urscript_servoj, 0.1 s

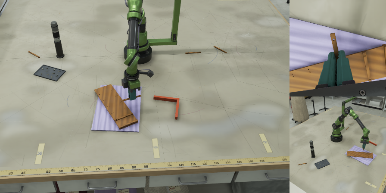R joints 8 31 2 100 -16 58 49, 432 -54 71, -1 0 -100, 95 31 -1, 7. Camera 1506 -97 1079, -73 7 -68, 8 100 2
servoj([0.1446, 0.5365, 0.0265, 1.7389, -0.2870, 1.0177, 0.8628])
rq_move(237)

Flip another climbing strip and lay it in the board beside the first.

servoj([0.2186, 0.6236, 0.0268, 1.6167, -0.3092, 1.0536, 0.7087])
rq_move(254)
